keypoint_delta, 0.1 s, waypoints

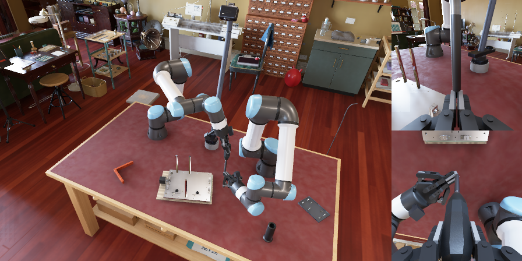R 184 915 1048, 34 94 -4, 9 1 100, 32. L 196 1107 1027, -42 13 90, 91 1 42, 2. Camera 1252, 1 61 79, 100 -2 0

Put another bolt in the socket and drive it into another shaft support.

R499503500503500509501501490 L500504500496499498504499502
